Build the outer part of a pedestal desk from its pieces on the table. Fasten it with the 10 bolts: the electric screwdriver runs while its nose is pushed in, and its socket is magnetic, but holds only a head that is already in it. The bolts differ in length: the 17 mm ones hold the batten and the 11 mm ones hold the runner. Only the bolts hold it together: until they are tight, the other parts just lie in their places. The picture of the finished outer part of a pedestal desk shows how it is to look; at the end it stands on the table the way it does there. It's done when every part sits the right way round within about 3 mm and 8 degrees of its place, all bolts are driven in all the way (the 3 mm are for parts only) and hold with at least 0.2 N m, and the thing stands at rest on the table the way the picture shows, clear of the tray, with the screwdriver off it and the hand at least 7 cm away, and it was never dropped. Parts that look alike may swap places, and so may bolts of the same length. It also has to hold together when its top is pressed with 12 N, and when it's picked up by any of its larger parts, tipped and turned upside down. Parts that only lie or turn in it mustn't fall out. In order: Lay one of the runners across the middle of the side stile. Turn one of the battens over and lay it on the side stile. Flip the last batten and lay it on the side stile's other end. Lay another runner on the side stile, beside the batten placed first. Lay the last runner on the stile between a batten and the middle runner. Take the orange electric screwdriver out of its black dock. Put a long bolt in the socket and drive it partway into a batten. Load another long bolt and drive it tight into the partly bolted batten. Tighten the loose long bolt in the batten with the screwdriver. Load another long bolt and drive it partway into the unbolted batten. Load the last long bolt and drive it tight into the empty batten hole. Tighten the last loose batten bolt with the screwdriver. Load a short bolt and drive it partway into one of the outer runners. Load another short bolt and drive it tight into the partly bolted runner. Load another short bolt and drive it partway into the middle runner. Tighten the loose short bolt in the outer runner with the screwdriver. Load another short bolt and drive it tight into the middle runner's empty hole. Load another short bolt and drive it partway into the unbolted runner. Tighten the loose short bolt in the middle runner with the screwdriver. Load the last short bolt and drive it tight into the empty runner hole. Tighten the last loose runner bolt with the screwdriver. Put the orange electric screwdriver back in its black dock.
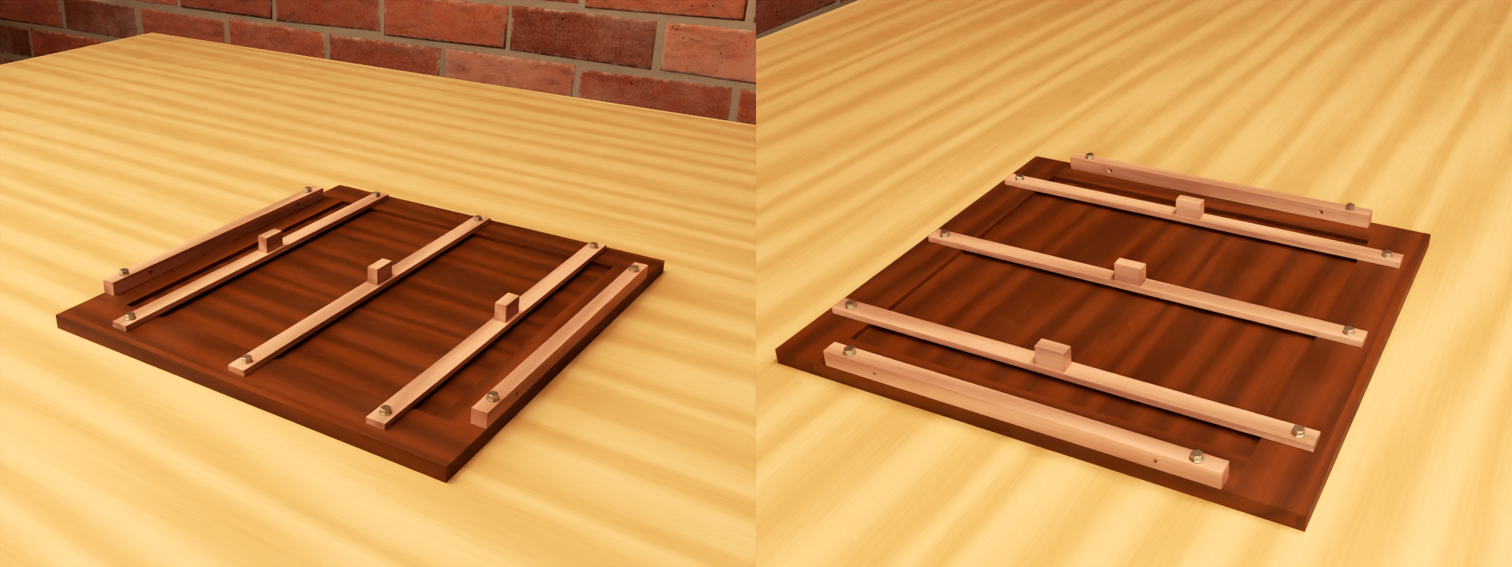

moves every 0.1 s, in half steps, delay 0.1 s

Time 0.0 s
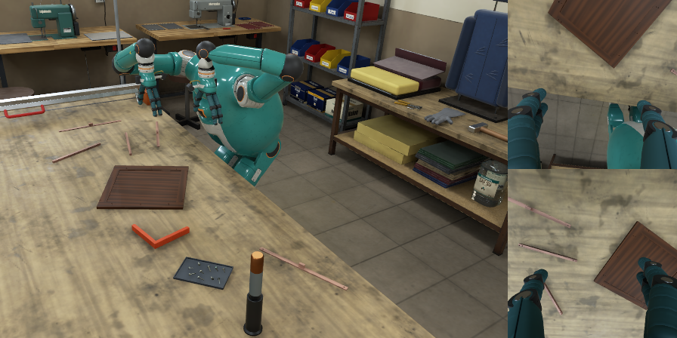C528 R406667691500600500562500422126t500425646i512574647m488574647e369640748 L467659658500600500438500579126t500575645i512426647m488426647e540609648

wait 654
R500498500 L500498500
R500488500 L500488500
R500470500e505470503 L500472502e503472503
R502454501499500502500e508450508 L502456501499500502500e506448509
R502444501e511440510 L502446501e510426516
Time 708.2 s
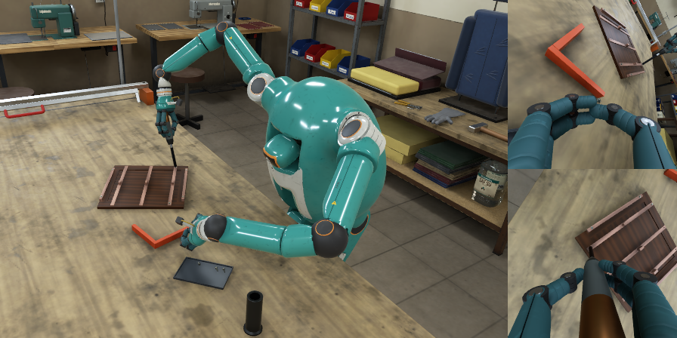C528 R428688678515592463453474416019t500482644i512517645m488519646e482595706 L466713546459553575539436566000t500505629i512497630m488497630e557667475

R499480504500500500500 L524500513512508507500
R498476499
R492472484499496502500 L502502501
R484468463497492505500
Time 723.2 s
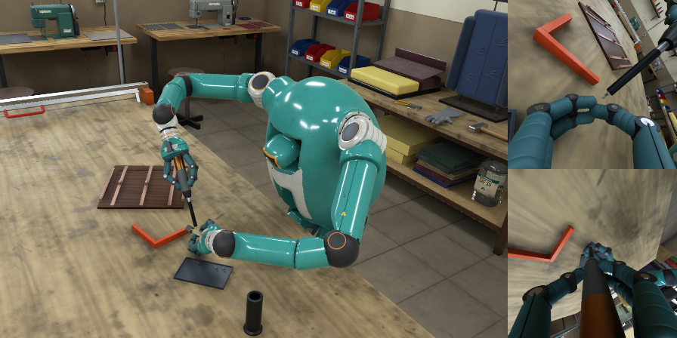C528 R457682566533575443592460500019t500482644i512516645m488519646e445637674 L470716545460547579543434561000t500505629i512497630m488496631e562672476

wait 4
L502500500
R496494507502504501500 L508498490493502496500
R485488516505512503500e504474516 L515498476484506487500
R466484529512528505500 L527496458470510479500t500501500i500499501m500500499
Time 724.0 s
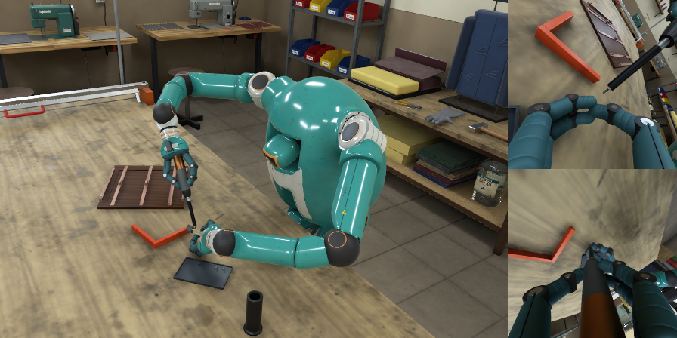C528 R456681567531576443592460497019t500482644i512516645m488519646e445636674 L471716543462551577542435563000t500505629i512497630m488496631e562670476

R448484540522546505500 L541496440455514468500i500498501m500499500
R434486548530560505500 L546494427444516465500t500506500i500493500m500494500
R424492552534570504500 L549496422437518464500t500503500i500496500m500497500
R420492553535574501500 L550496419436516468500t500506500i500494500m500494500
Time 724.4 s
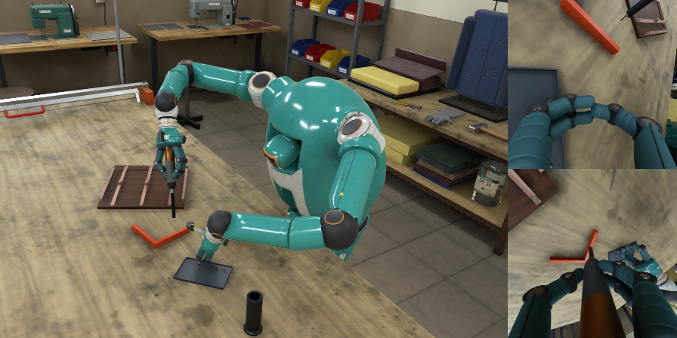C528 R441679578504588453581470450019t500482644i512516645m488519646e447625679 L482716527489585552537455582000t500509629i512493630m488493630e555648468

R420492553536574495500 L548496426438516474500
R420492551537574491500 L537498441450514482500e472450503
R421492549536574487500m500475489 L525498461466510488500
R431496544530564486500 L513498478482504492500
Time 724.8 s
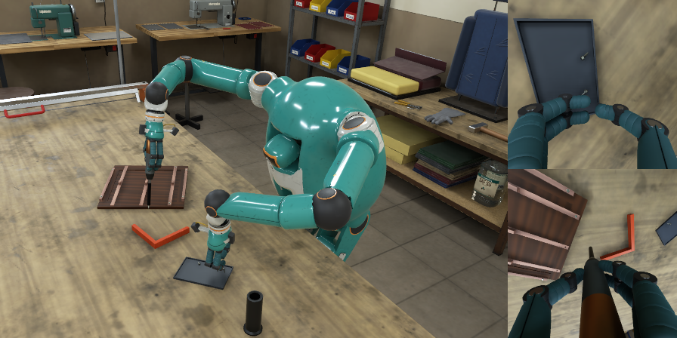C528 R423677590491598481539486409019t500482644i512516645m488520646e445622674 L490715513505598518540482590006t500513629i512489631m488489630e551637468

R445502536522550488500 L504500493
R465508525515534492500e493496481
R484508510507516496500
R495506503
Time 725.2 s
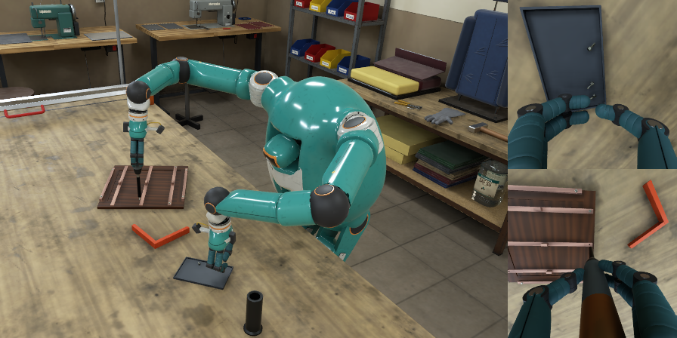C528 R415679596494600495512496401019t500482644i512516645m488520646e443621669 L491715512506599515540484590007t500513629i512489631m488489631e550637468

hold
hold
hold
hold
hold
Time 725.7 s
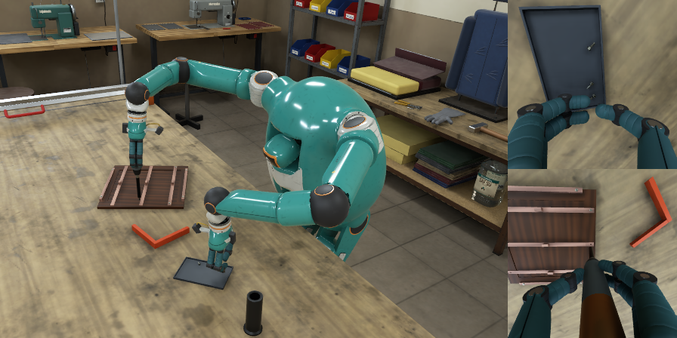C528 R414679596494600495512496401019t500482644i512516645m488520646e443622669 L491715512506599515540484590007t500513629i512489631m488489631e550637468

R500498500500502500500
hold
hold
hold
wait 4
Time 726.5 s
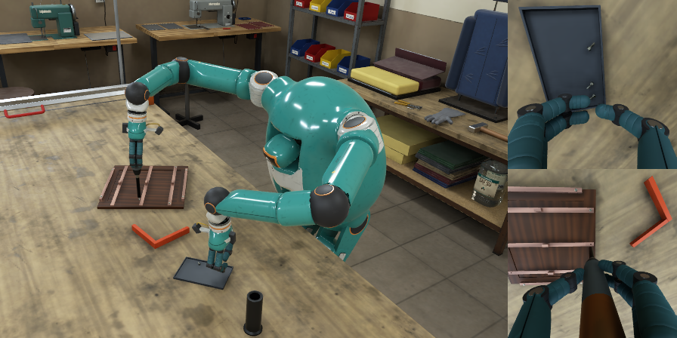C528 R414679596494600495512496401019t500482644i512516645m488520646e443622669 L491715512506599515540484590007t500513629i512489631m488489631e550637468

hold
hold
hold
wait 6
R504500499
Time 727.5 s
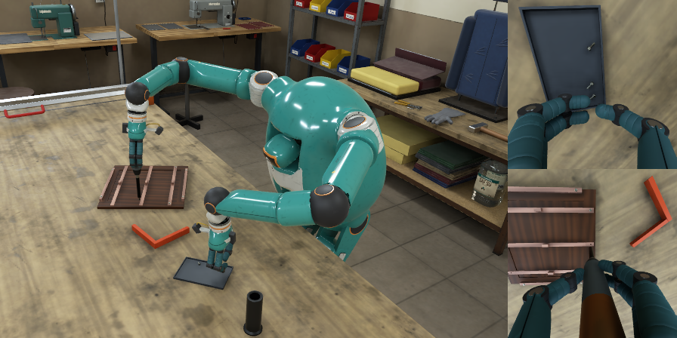C528 R414679596494600495512496401019t500482644i512516645m488520646e443622669 L491715512506599515540484590007t500513629i512489631m488489631e550637468

R508506498
R508510498
R504512499
R500508502
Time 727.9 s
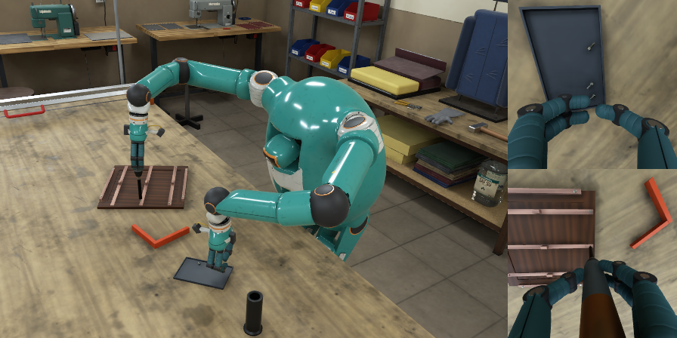C528 R416681595494600495512496401019t500482644i512516645m488520646e443622669 L491715512506599515540484590007t500513629i512489631m488489631e550637468

hold
hold
R500498500
hold
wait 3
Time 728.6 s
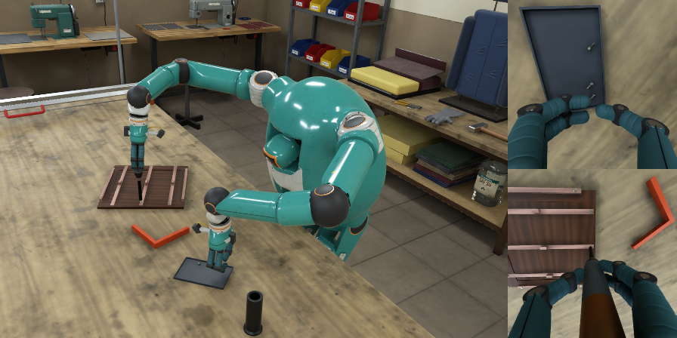C528 R416682596494600495512496401019t500482644i512516645m488520646e443623669 L491715512506599515540484590007t500513629i512489631m488489631e550637468

hold
hold
hold
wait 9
R500500500
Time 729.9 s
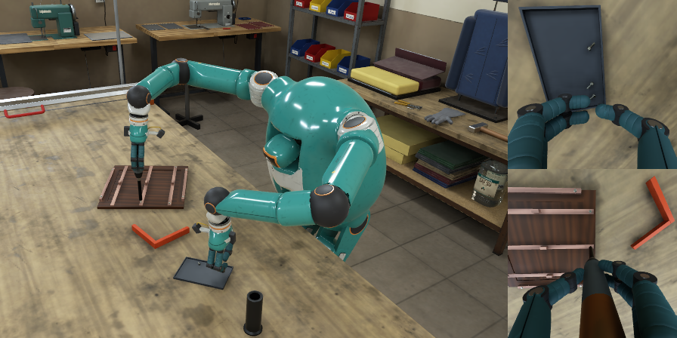C528 R416682596494600495512496401019t500482644i512516645m488520646e443623669 L491715512506599515540484590007t500513629i512489631m488489631e550637468

R500502498
hold
R502502500
R502502500
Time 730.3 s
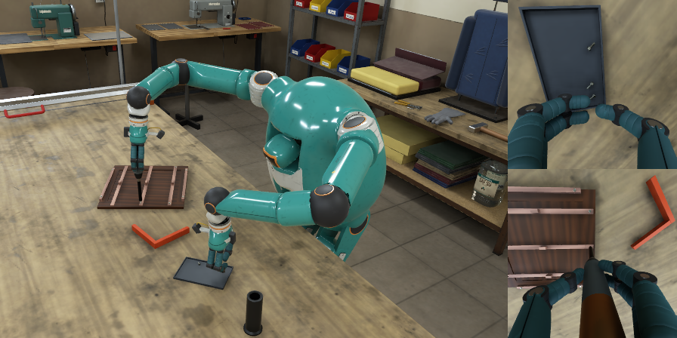C528 R416683595494600495512496401019t500482644i512516645m488520646e443623669 L491715512506599515540484590007t500513629i512489631m488489631e550637468

R500502500
hold
hold
hold
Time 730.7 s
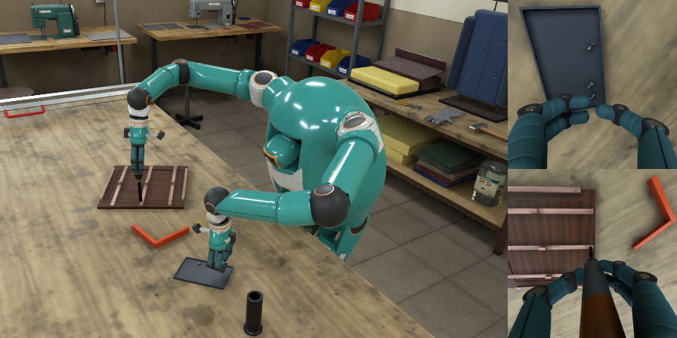C528 R416683595494600495512496401019t500482644i512516645m488520646e443623669 L491715512506599515540484590007t500513629i512489631m488489631e550637468

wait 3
R500500500
R502502500
R502504500
R502504500
R500504502
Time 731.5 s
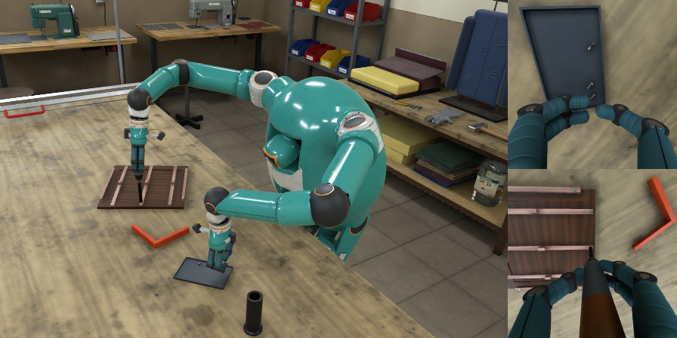C528 R416684595494600495512496401019t500482644i512516645m488520646e443624669 L491715512506599515540484590007t500513629i512489631m488489631e550637468

R500502502
hold
hold
hold
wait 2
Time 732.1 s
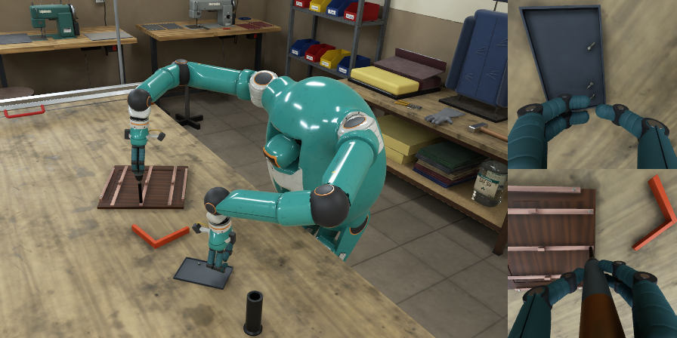C528 R416685595494600495512496401019t500482643i512516645m488520646e443624669 L491715512506599515540484590007t500513629i512489631m488489631e550637468

R498500500
R496500501
R498500499
R501500496
R503500497
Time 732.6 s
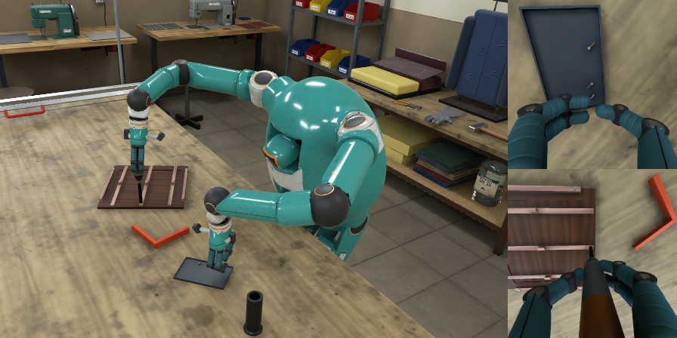C528 R415685595494600495512496401019t500482643i512516645m488520646e443624669 L491715512506599515540484590007t500513629i512489631m488489631e550637468

R504498501
R503498503
R499500504
R497500503
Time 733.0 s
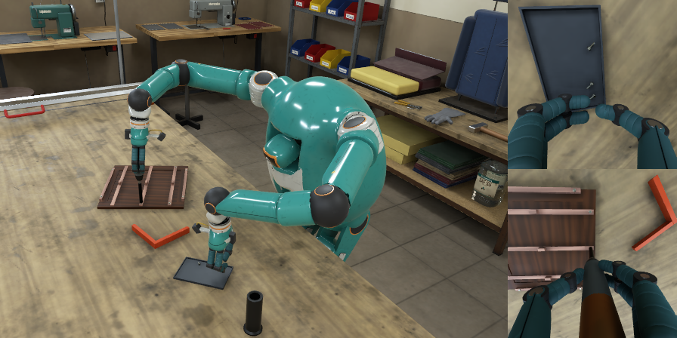C528 R416685596494600495512496401019t500482643i512516645m488520646e443624669 L491715512506599515540484590007t500513629i512489631m488489631e550637468

R496498499
R497500497
R501500496
hold
